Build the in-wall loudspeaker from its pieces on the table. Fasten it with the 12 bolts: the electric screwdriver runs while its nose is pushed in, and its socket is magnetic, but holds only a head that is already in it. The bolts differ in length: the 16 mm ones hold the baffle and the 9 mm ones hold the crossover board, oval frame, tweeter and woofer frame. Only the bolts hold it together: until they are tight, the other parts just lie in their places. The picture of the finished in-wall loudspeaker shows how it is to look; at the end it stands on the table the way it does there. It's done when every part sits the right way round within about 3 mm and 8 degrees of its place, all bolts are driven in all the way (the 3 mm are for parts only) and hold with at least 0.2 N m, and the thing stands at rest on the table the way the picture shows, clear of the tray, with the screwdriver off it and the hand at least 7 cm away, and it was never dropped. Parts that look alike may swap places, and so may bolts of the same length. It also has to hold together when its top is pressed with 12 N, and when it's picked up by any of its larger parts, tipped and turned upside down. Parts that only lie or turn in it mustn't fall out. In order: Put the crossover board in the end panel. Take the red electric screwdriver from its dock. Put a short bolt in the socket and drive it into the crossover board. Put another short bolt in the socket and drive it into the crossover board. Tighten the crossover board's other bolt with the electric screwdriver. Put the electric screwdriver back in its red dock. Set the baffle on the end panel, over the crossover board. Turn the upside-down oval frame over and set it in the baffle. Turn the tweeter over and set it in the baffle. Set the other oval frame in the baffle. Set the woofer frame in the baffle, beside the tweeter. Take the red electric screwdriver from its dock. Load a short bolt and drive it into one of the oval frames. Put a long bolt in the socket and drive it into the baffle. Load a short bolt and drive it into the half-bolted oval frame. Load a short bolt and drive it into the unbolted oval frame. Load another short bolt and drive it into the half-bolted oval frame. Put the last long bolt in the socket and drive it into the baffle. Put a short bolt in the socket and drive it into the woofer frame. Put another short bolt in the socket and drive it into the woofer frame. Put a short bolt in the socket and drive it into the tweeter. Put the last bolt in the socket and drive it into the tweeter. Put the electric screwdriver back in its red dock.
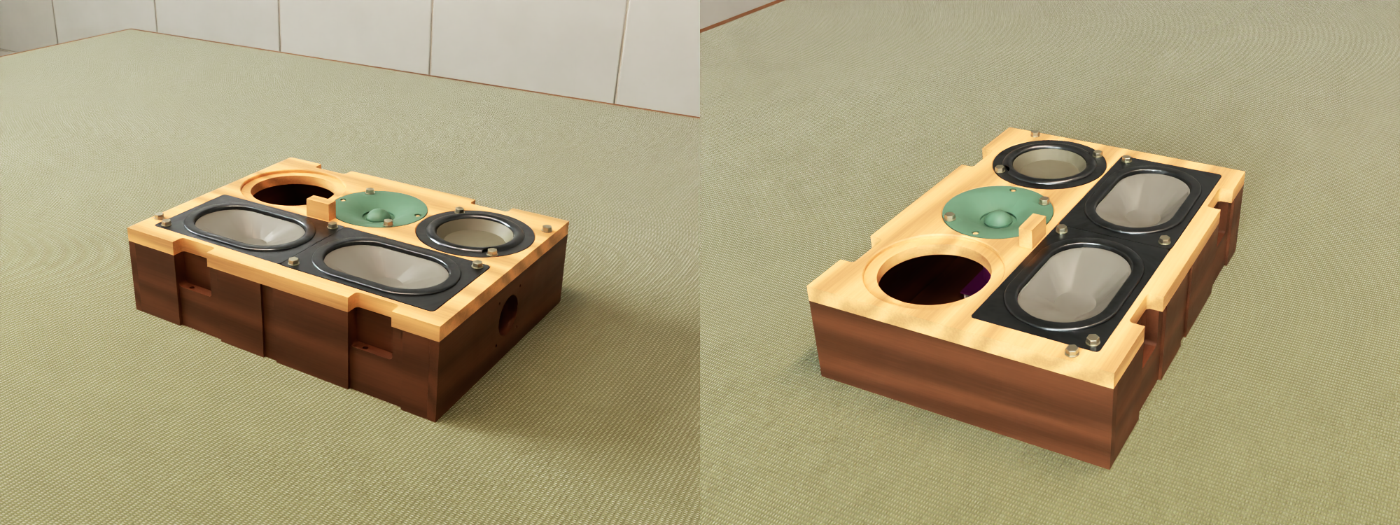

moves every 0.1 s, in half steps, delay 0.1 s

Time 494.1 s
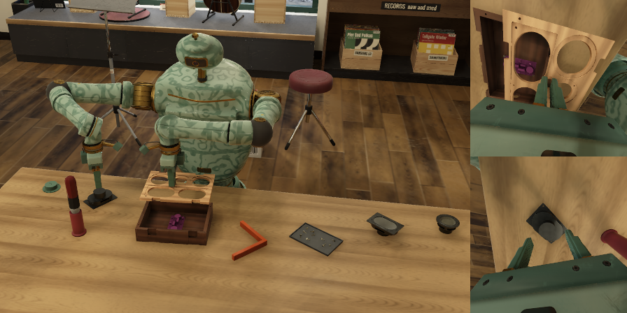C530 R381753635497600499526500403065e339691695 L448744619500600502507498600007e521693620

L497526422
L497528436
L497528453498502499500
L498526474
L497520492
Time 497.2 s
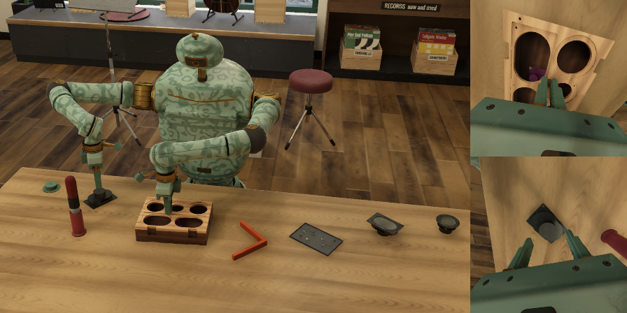C530 R381753635497600499526500403065e339691695 L446757600500600502507498600007e516699620

hold
hold
hold
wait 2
L502494501
L502480501
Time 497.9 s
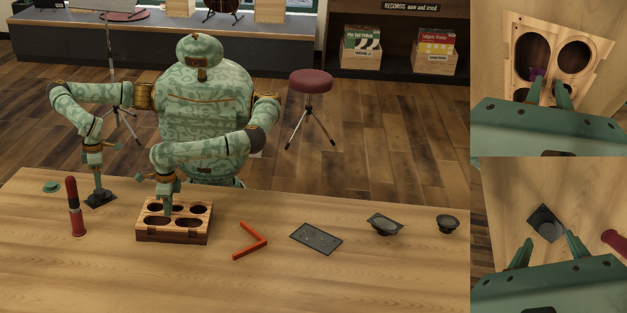C530 R381753635497600499526500403065e339691695 L446757599500600502507498600026e516699620

L501458503
L501434503
L501420503
L500428500e497464505
Re500498500 L499448502
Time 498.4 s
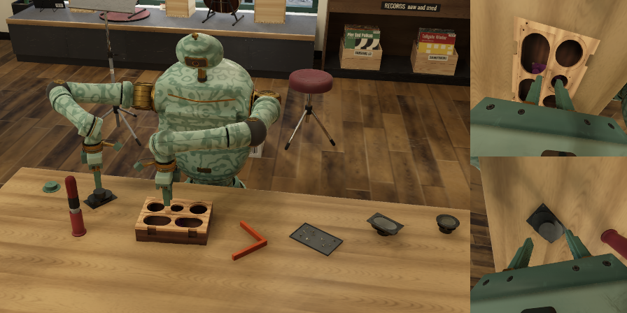C530 R381753635497600499526500403065e339691695 L446745600500600502507498600026e516692621

L500474500
hold
hold
hold
hold
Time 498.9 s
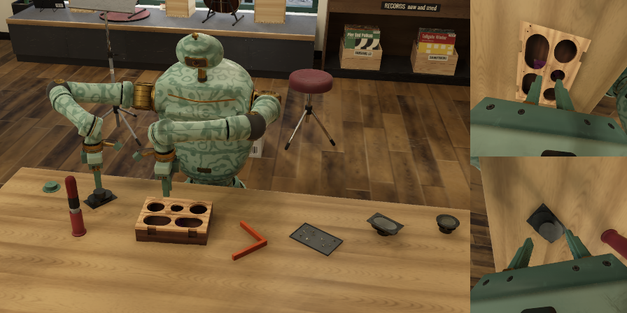C530 R381753635497600499526500403065e339691695 L446738600500600502507498600026e515688622

hold
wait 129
R500504500
R499514502
R495528504500498500500
R495542506499498502500
